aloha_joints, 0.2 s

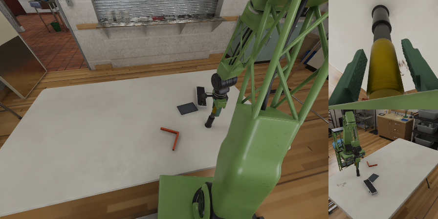R joints 9 23 140 -30 17 -72, 546 -110 156, 2 -15 -99, 100 3 1, 56. Torso joints 587. Base. Head 2 48. Camera 19 197 747, 67 2 -74, 3 -100 0
[0.151, 0.402, 2.451, -0.526, 0.295, -1.253, 0.54, 0.587, 0.000, 0.000, 0.000, 0.034, 0.836]

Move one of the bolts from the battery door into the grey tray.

[0.151, 0.388, 2.445, -0.498, 0.312, -1.283, 0.54, 0.587, 0.000, 0.000, 0.000, 0.034, 0.836]
